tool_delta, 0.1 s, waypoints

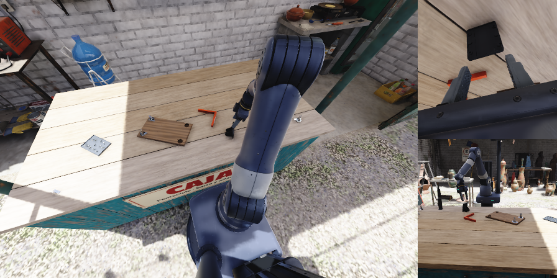R 144 583 522, -26 96 5, -21 0 -98, 57. Base. Camera 1469, 0 82 57, 100 0 0

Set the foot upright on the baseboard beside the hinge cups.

R496500501500509500500 B500500500
